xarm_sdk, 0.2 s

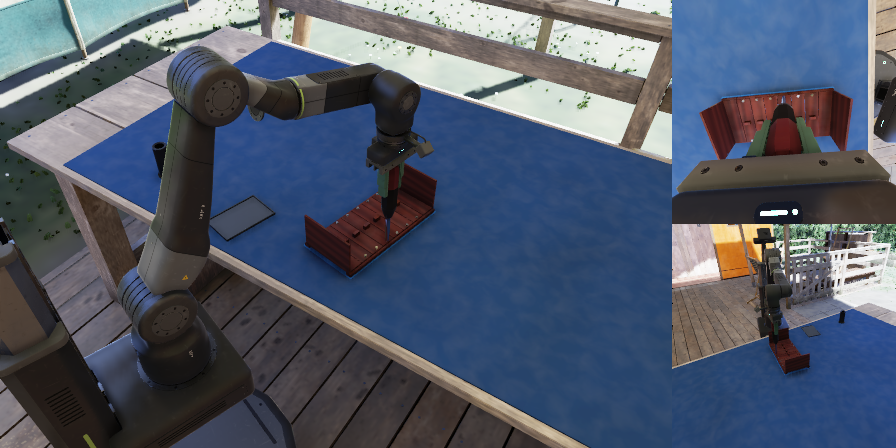R 588 -65 180, 0 0 -100, -99 -13 0, 34. Base. Camera -75 -755 958, 44 59 -68, 79 -61 -2
arm.set_servo_cartesian([588.0, -64.8, 180.3, 179.9, 0.0, -82.5])
arm.set_gripper_position(264)
base.move(0.0, 0.0, 0.0)

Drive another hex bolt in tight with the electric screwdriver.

arm.set_servo_cartesian([587.8, -64.8, 175.8, 179.8, -0.1, -82.6])
arm.set_gripper_position(0)
base.move(0.1, -0.1, 0.0)
